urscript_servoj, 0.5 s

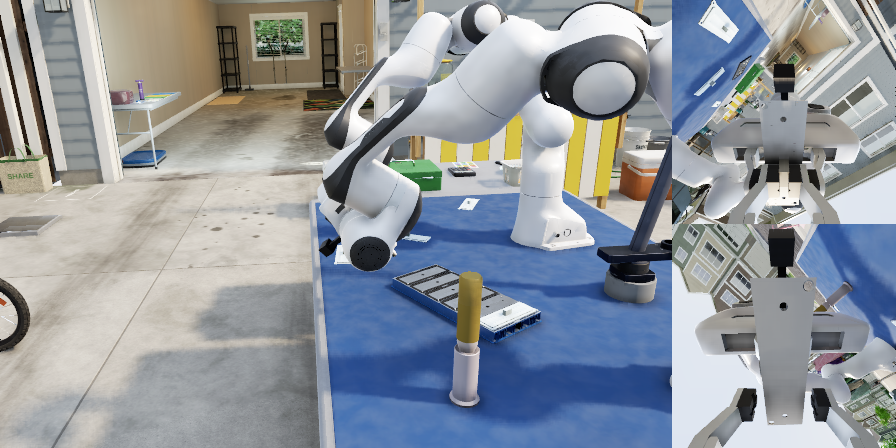R joints -16 28 26 122 90 76 -13, 591 -88 991, 0 100 0, -71 0 -71, 47. L joints -2 40 30 107 96 62 -13, 610 -67 972, -1 -100 -2, 70 -2 72, 7. Camera 710 1047 1322, -5 -94 -33, -100 6 -3
servoj([-0.2826, 0.4884, 0.4488, 2.1246, 1.5639, 1.3326, -0.2287]) # right
rq_move(106) # right
servoj([-0.0367, 0.6964, 0.5309, 1.8616, 1.6812, 1.0759, -0.2309]) # left
rq_move(234) # left

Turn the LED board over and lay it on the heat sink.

servoj([-0.3189, 0.4793, 0.4224, 2.1366, 1.5227, 1.3759, -0.2264]) # right
rq_move(240) # left
